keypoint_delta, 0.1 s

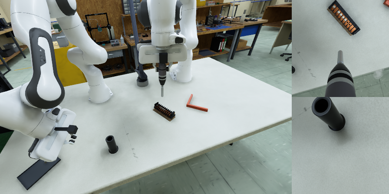R -347 461 361, 44 88 19, -10 27 -96, 10. L 56 257 564, 0 100 -1, 100 0 -2, 35. Camera 1360, -4 59 81, 100 7 0

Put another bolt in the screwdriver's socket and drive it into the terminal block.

R467513499474516485466513486 L496495487466500502536500497
